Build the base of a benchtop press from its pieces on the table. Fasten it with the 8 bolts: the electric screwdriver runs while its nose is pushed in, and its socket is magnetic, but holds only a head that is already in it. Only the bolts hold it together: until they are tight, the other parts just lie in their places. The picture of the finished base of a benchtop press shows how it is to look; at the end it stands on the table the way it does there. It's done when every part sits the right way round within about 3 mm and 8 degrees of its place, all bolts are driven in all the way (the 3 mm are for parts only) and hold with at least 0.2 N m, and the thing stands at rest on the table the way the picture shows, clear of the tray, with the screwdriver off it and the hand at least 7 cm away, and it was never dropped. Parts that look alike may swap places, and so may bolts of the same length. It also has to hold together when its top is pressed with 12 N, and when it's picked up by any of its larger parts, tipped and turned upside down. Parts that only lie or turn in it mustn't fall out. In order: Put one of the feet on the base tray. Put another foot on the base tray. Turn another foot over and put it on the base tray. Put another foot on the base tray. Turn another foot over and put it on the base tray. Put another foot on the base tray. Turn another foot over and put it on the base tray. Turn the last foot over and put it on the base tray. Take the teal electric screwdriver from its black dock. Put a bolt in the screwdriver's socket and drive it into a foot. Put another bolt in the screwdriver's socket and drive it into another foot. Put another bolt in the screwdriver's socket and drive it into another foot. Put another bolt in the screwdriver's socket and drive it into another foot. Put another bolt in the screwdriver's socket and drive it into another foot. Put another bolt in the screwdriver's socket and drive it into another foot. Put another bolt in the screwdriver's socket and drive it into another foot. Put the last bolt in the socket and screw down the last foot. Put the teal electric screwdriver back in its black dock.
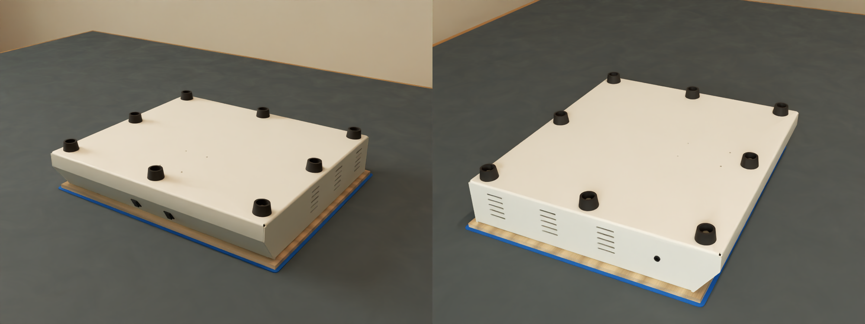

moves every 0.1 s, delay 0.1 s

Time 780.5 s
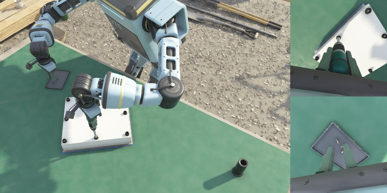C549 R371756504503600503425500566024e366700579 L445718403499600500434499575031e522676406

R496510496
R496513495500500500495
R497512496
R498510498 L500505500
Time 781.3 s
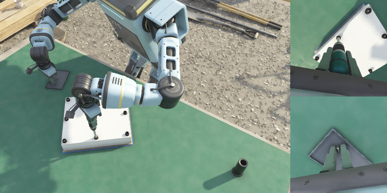C549 R369763502503600503425500566012e367702577 L445718403499600500434499575031e522676406

R499500499500500500488
hold
hold
R500500500
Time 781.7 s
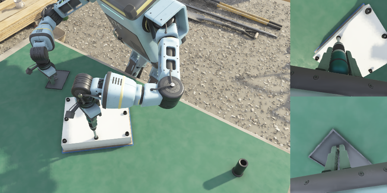C549 R369763502503600503425500566006e367702577 L445718403499600500434499575031e522676406

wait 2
R500501499
R500500496
R500500494
R500500493
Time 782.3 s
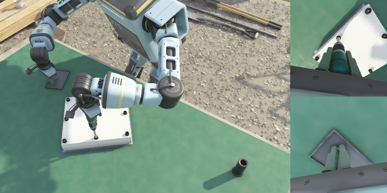C549 R369763501503600503425500566006e368702576 L445718403499600500434499575031e522676406

R500501493500500500514
R500501495500500500506
hold
hold
